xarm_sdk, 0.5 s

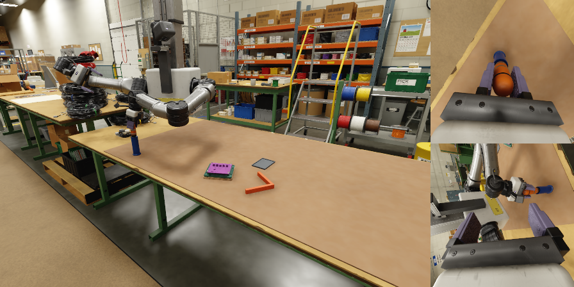R 365 -280 425, -20 84 -50, 44 -38 -82, 92. L 295 -141 177, 4 -31 -95, -99 -13 0, 31. Base. Camera 1393 707 537, -89 -29 -35, -30 96 -2
right.set_servo_cartesian([364.8, -280.3, 424.9, -121.3, -17.1, 23.6])
right.set_gripper_position(834)
left.set_servo_cartesian([295.2, -141.1, 177.4, -180.0, -18.3, -82.3])
left.set_gripper_position(281)
base.move(0.0, 0.0, 0.0)

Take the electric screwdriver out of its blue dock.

right.set_servo_cartesian([364.7, -280.1, 425.0, -121.3, -17.1, 23.6])
left.set_servo_cartesian([295.1, -141.0, 195.4, -179.9, -18.3, -82.3])
left.set_gripper_position(4)
